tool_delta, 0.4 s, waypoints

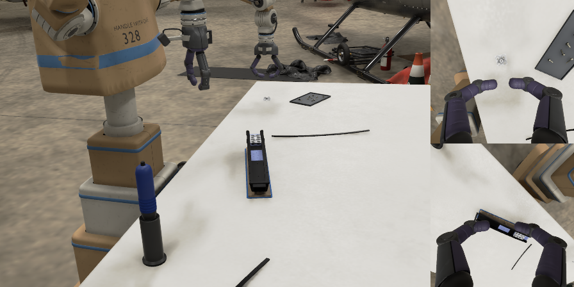R -58 298 1116, -1 100 1, -36 -1 93, 40, tips 0 -29 130, 0 28 131. L 175 472 1843, -1 100 0, 95 1 -31, 18, tips 0 19 127, 0 -16 126. Base. Camera 558, -2 37 93, 100 6 0

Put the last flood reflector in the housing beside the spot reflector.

R500500499500500500501t500500500i500500500 L515499552499500482515t500507503i500491504 B500500500
